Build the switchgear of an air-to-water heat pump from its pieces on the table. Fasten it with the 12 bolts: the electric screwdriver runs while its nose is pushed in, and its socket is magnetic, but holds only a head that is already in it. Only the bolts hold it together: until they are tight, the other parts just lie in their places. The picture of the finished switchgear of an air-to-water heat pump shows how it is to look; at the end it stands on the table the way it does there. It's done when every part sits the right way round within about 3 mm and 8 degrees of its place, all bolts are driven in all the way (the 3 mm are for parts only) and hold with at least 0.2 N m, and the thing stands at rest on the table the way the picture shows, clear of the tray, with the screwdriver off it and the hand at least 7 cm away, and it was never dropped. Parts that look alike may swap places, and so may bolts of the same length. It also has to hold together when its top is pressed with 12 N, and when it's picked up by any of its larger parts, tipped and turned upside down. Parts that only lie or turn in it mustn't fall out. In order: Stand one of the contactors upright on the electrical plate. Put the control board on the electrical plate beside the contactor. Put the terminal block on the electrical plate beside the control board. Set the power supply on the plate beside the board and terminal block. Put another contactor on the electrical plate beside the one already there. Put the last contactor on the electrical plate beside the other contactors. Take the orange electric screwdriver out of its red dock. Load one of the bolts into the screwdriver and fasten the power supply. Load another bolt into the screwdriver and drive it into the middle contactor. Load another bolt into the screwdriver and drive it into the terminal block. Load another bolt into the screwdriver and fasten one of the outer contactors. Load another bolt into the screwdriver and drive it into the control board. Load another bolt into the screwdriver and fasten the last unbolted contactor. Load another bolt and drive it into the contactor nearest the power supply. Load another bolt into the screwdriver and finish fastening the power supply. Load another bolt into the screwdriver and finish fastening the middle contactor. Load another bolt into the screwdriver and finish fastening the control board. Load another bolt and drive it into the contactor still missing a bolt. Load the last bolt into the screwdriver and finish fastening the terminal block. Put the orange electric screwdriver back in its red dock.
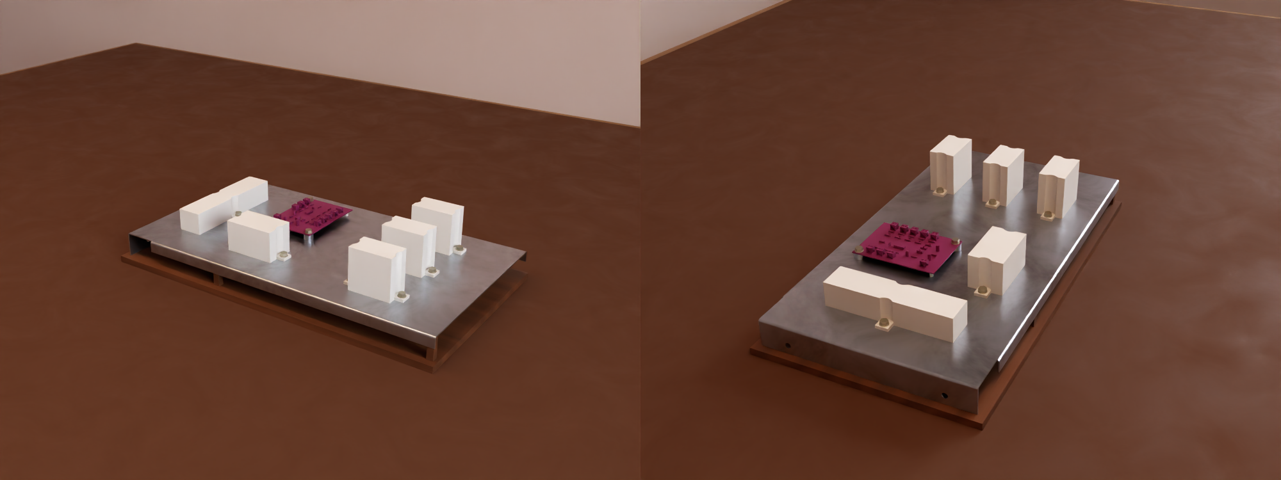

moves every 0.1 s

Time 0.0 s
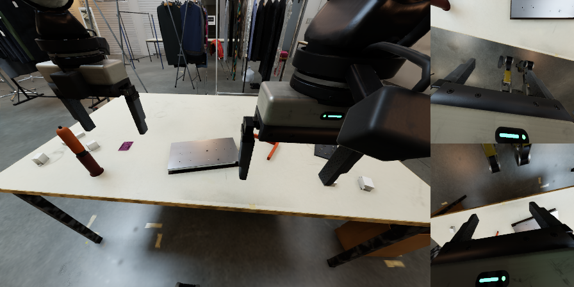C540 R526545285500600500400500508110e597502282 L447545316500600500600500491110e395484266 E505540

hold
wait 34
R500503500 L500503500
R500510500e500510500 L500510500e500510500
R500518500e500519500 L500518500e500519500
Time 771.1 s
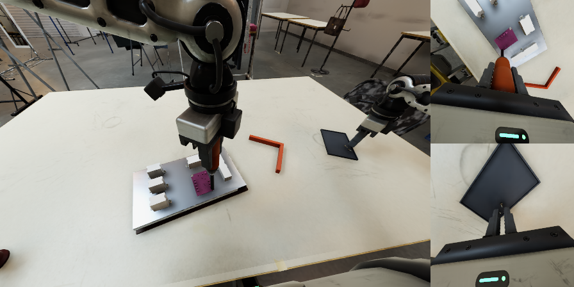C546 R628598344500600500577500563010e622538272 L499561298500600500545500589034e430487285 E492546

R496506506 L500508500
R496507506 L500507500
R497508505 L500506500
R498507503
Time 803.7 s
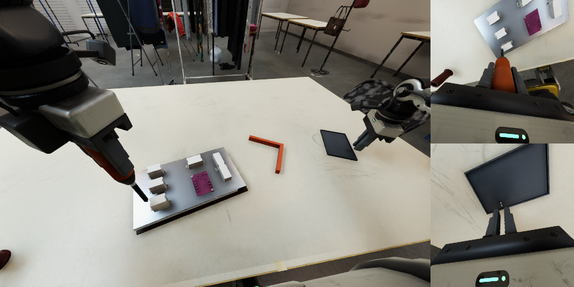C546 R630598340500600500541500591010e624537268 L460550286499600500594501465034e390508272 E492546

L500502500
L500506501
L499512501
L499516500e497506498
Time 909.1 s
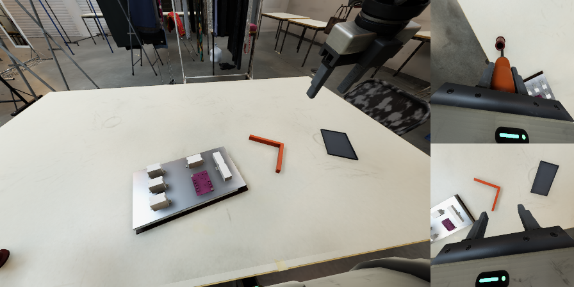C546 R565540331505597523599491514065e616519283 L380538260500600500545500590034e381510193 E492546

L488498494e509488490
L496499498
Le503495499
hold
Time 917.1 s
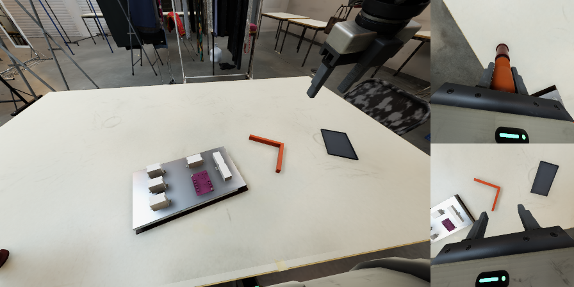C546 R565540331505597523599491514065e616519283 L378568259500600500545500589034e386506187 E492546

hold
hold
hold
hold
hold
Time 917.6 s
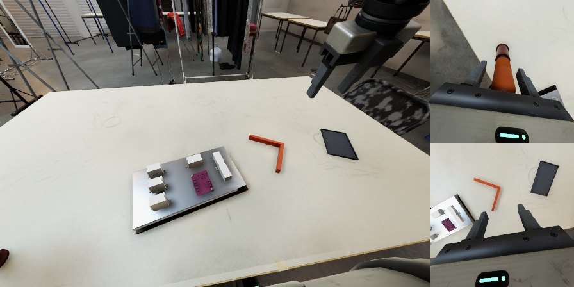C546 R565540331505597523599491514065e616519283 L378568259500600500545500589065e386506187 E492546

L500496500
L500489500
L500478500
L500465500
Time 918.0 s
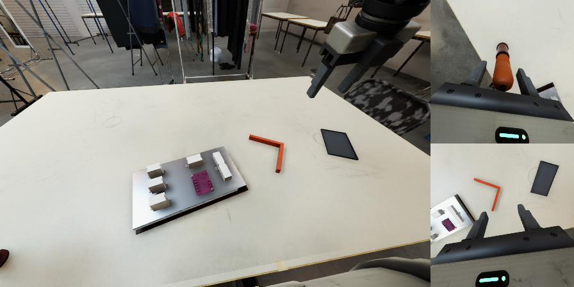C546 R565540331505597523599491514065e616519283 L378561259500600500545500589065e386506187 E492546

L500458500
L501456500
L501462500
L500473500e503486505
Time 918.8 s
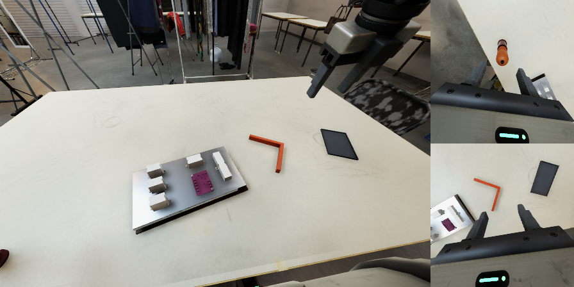C546 R565540331505597523599491514065e616519283 L378541259500600500545500590065e388500189 E492546

hold
hold
hold
hold
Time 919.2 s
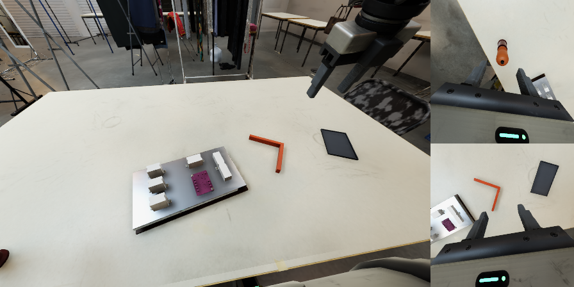C546 R565540331505597523599491514065e616519283 L378541259500600500545500590065e388500189 E492546

hold
hold
hold
hold
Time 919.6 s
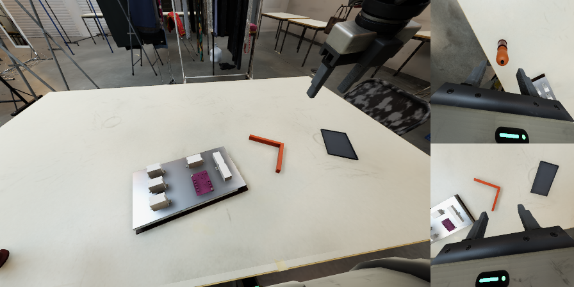C546 R565540331505597523599491514065e616519283 L378541259500600500545500590065e388500189 E492546

done
